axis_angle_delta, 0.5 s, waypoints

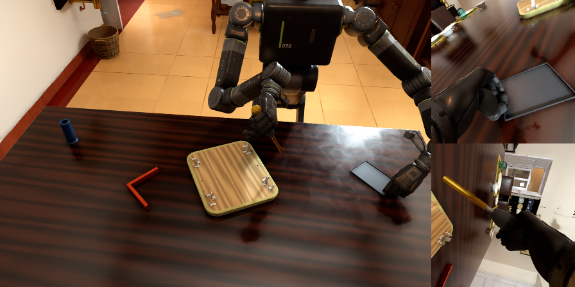R 543 -170 274, 48 -71 -52, 86 50 10, 0, tips 15 54 118, 23 49 125, 5 38 119, -10 39 73, -22 37 70. L 481 346 4, -18 -18 -97, -71 71 0, 1, tips 17 -35 107, 18 -59 108, 6 -43 74, -10 -40 66, -21 -39 59. Base. Camera 1299 -185 943, -73 -8 -68, -11 99 -1

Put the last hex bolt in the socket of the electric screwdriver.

right position: 0.0 0.0 0.1; rotation: 0.87 0.50 0.00 0.4; thumb: 0.1 1.0 -0.5; index: -0.3 -1.1 -0.4; middle: 0.0 -0.1 -0.1; ring: 0.0 0.2 -0.8; little: 0.1 0.2 -1.1
left position: 0.0 -0.1 -0.5; gripper: 0.0; thumb: 0.0 0.0 0.0; index: 0.0 0.0 -0.1; middle: 0.0 0.0 -0.1; ring: 0.0 0.0 0.0; little: 0.0 0.0 0.0
base: 0.0 0.0 0.0
